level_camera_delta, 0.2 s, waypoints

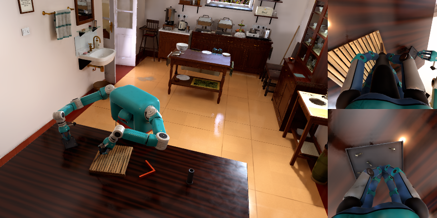R -679 1261 1637, 24 97 -7, -32 1 -95, 0, tips 0 -6 125, 6 0 124, 0 5 123, -6 0 123. L -331 1132 1361, -53 85 7, -80 -47 -38, 22, tips 0 19 123, 19 0 122, 0 -16 121, -16 0 122. Base. Camera 2069, 4 49 87, 100 -8 0

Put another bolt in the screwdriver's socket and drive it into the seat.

R498498501489461498500t500515491i480500487m500483488r518500489 L470495535486525506485t499479488i468496479m498532476r529496480 B500500500
